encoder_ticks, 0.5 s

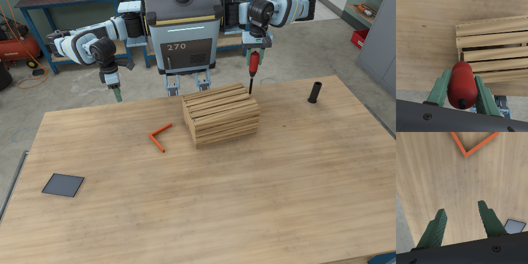R joints 120 66 -81 117 98 -101 -48, 430 -328 267, 0 0 -100, 99 16 0, 52. L joints 135 54 -85 114 109 -104 54, 428 252 347, 1 0 -100, -15 -99 0, 37. Torso joints 422. Base. Camera 1331 -89 931, -68 7 -73, 14 99 -4
3415,2803,1122,3378,3160,902,1503,52,3580,2658,1080,3340,3289,868,2658,37,422,0,0,2048

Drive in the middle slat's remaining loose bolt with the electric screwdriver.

3415,2804,1122,3379,3159,902,1504,52,3574,2674,1081,3366,3287,874,2667,27,422,0,0,2048
